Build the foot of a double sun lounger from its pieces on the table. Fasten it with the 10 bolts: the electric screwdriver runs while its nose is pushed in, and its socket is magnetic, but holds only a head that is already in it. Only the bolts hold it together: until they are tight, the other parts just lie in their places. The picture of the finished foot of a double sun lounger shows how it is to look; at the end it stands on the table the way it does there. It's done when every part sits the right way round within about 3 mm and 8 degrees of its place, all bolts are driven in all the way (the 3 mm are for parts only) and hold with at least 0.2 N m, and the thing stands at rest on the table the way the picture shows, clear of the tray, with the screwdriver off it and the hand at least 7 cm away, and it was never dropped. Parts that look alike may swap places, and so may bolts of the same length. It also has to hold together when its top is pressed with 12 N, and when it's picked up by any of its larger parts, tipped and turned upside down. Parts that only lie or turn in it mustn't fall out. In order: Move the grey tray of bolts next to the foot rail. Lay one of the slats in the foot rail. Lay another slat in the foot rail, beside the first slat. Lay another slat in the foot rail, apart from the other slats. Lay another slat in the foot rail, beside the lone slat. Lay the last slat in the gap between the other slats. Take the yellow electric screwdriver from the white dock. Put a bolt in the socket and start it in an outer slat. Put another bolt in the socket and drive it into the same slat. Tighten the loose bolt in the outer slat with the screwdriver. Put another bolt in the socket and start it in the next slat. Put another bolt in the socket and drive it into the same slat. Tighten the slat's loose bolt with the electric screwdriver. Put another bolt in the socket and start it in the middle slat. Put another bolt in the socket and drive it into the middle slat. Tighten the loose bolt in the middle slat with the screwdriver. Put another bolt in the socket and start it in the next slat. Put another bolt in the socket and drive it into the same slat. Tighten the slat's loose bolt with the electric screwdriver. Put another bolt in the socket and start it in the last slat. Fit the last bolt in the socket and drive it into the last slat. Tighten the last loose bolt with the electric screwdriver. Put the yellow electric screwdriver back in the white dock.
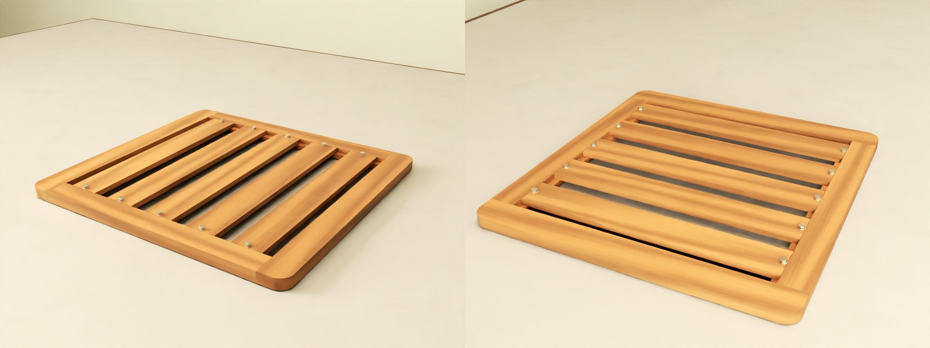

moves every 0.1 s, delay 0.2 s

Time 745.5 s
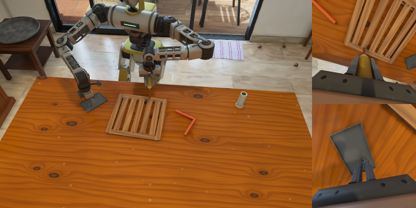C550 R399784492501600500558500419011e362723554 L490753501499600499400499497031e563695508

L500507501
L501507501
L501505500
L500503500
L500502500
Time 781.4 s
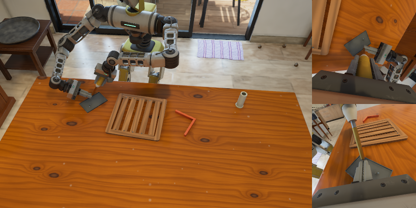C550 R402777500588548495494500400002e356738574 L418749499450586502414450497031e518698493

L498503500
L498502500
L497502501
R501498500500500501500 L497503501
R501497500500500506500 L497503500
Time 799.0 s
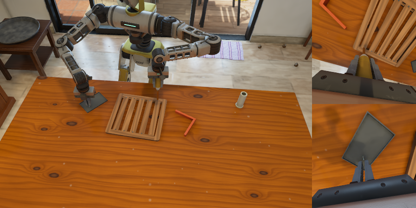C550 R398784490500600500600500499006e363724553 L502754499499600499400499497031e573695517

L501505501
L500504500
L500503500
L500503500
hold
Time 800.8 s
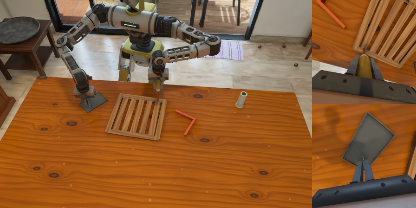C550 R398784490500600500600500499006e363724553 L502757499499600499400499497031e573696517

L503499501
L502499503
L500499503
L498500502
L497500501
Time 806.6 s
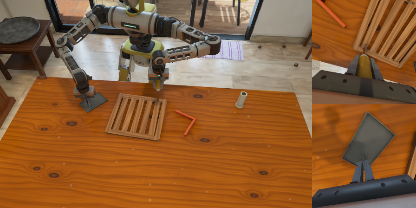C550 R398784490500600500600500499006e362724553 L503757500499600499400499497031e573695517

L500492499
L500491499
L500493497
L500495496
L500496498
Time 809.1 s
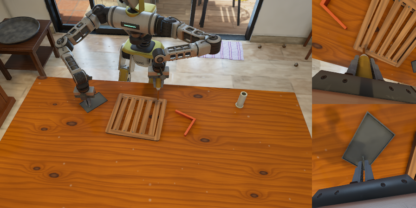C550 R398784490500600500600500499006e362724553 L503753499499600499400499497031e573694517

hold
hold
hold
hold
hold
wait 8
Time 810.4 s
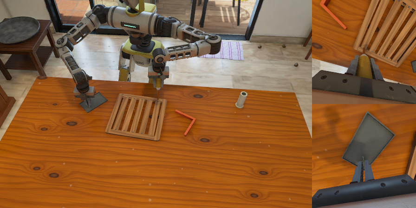C550 R398784490500600500600500499006e362724553 L503753499499600499400499497031e573694517

hold
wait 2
L500501501
L500504502
L500506502
L500507502
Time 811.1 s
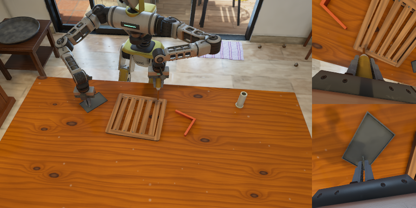C550 R398784490500600500600500499006e362724553 L503753499499600499400499497031e573694517

L500506501
L500504500
L500503500
L500503500
L500503500
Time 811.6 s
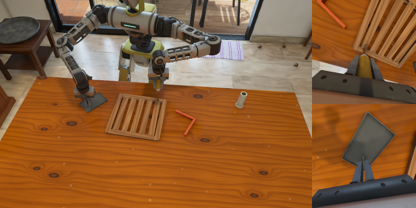C550 R398784490500600500600500499006e362724553 L503757499499600499400499497031e573696517

hold
L500500500
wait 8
L501500500
L501501500
L499501501
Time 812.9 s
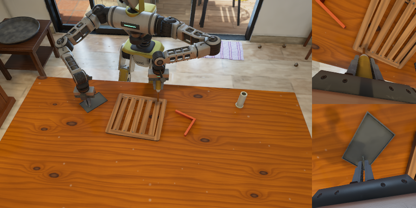C550 R398784490500600500600500499006e362724553 L503758499499600499400499497031e573696517

L498500502
L499500499
L501500498
L501500499
L500501501
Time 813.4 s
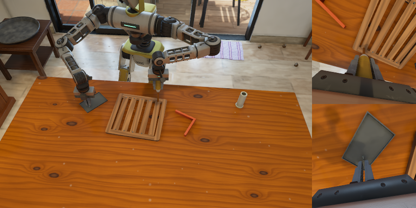C550 R398784490500600500600500499006e362724553 L503758499500600499400500497031e573696517

L498500500
L498500499
L499501499
L501501500
hold
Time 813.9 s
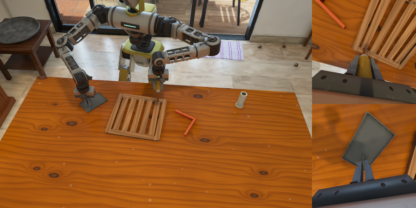C550 R398784490500600500600500499006e362724553 L502758499500600499400500497031e572696517

hold
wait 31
R500502500
R500504500 L501503500
R500507500500499500500 L502504500
R500509500 L502504500
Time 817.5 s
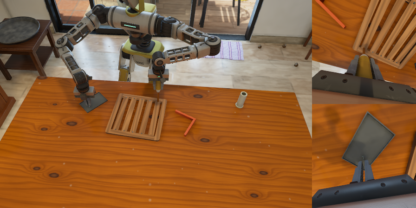C550 R398784490500600500600500499006e362724553 L503758499499600499400499497031e573696517

R499509501501499500500 L502504499
R499508500 L501504500
R500507499
R500505499
R500504500
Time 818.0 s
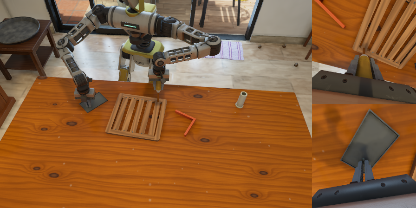C550 R397789491500600500600500500006e363726553 L503759499499600499400499497031e573696518

R500504500
R500504500
hold
R500502499500500500494
hold
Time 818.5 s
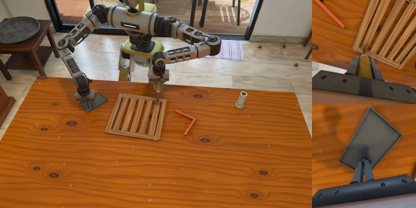C550 R397791490500600500600500500006e364727553 L503759499499600499400499497031e573696518

L501503500
hold
L501503500
hold
L501502500
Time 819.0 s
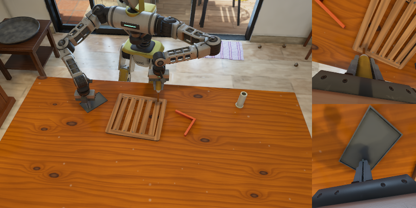C550 R397791490500600500600500500002e364727553 L503759499499600498400499497031e573697518

L500500500
L500499500
hold
L500500500
hold
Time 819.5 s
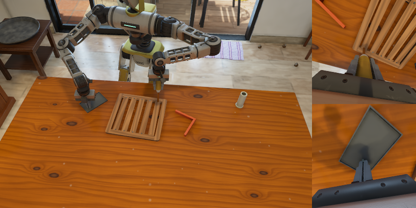C550 R397791490500600500600500500002e364727553 L503759499499600498400499497031e573696517

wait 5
R501501501 L501500500500500501500
R501498500 L504500499501500504500
R501494500 L509500499501500508500
R500487500500502499500 L514501499501500513500
R500483502500506497500 L518501499501500517500
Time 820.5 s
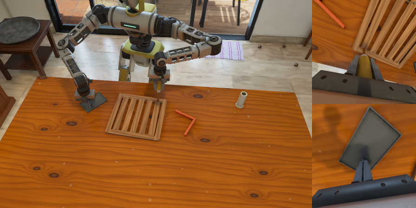C550 R398790490500600500600500500002e363726553 L505759499493600499400493497031e577698522

R501484503500512492500 L519502499501500518500
R502489504501518487500 L518503499501500517500
R503495505502523484500 L517503499501500517500
R503497506504526483500 L515502499501500515500
R504498506506527482500 L509498499501500509500
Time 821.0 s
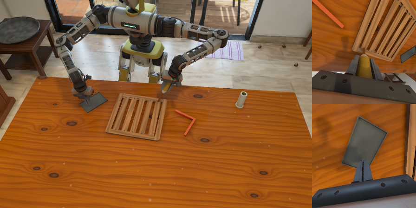C550 R398783491514599500597486479002e360725556 L513760499464593501407464497031e588702541

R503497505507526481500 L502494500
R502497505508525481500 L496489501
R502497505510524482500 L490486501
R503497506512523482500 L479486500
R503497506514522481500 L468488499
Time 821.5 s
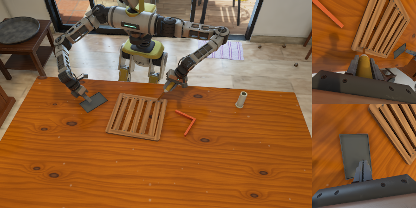C550 R400781495545589497567464435002e356730565 L515758499454589501411454497031e591703550

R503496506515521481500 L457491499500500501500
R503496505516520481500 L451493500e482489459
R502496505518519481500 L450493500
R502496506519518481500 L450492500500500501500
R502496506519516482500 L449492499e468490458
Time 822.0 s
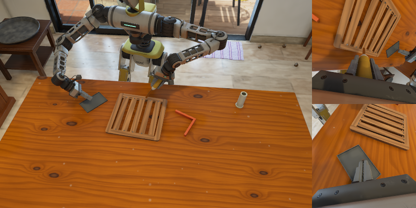C550 R401779497572569496523471407002e355734571 L495752498454589501411454497031e585700534

R501495505517513484500e501508506 L448491499499500502500
R500496504513509488500 L450491498e462489463
R501495502508505493500 L452491499
R501500502504502497500 L452494499
L450493499500499502500
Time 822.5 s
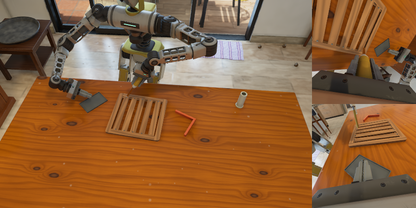C550 R402777500588548495494499400002e356737574 L465748498452588501412452497031e563693508

L450492500e454492478
L451491500
L451491500500500501500
L451491501
L455495501500500502500e457496493
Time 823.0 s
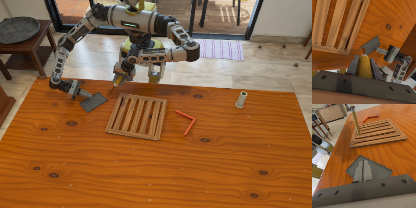C550 R402777500588547495494500400002e356737574 L439744497451587501413451496031e538690496

L460499500
L469505500
L478508500
L489509500
L495506499
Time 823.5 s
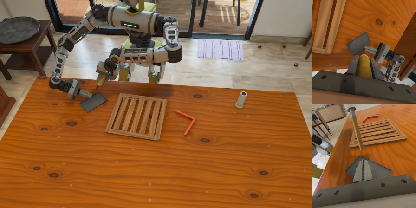C550 R402777500588547495494500400002e355737574 L420745498450586502414450496031e521689494

hold
hold
hold
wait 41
L500500502
L500501503
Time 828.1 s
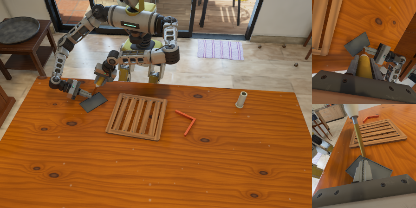C550 R402777500588547495494500400002e356737574 L418747497449586501414450496031e518691494

L499502504
L499502504
L499502503
L499502501
L499502500
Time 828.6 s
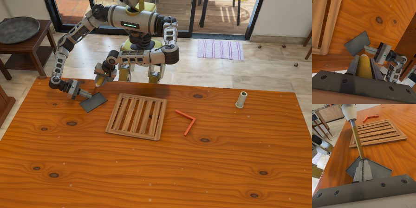C550 R402777500588547495494500400002e356737574 L418748499449586501414450496031e517691494

L499502500
L498502500
L497501500
L497501500
hold
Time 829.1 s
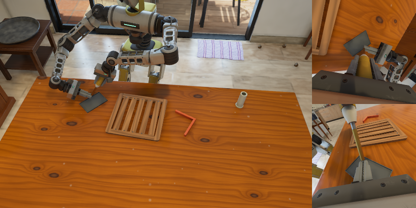C550 R402777500588548495494500400002e356737574 L417749499449586501414450496031e517692494

R501498499500500503500 L498502500
R501498499500500507500 L498504500
R500497500500499510500 L498505501
R500496500500499511500 L498505501
R501496499500500509500 L497505500
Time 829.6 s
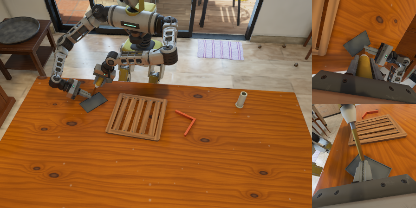C550 R401778500582556495494500400002e354735574 L416750499449586502414450496031e516692494

R501496499500500506500
hold
L500500500
R503496500 L502498501
L502497501
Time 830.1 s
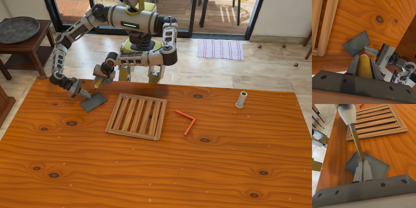C550 R400778500576565495494500400002e353733574 L416751499449586502414449496031e515693494

L501497501
hold
hold
L500500500
hold
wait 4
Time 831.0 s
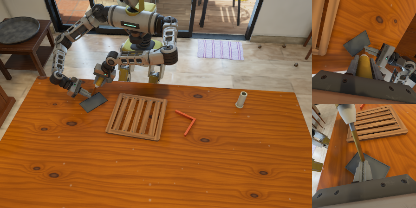C550 R401777500576564495494500400002e353733574 L416750499449586501414450496031e516692494

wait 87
R500500500500500500514
R500500500500500500507
hold
hold
hold
hold
L500498500
R498498500 L502496500
R495495501500500501500 L505492499
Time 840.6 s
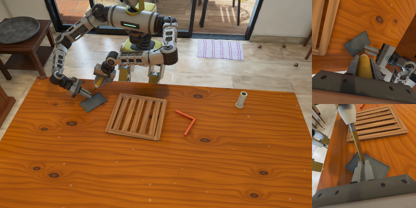C550 R401777500576564495494500400007e353733574 L416750499450586501414450496031e516692494

R491491503498498503500 L511489495500500499500
R489490506496496505500 L518488489500500498500
R490490509492491510500 L526491481500500495500
R493491512489487514500 L534495474500500493500
R495493515487483517500 L540499468499500492500e524495503
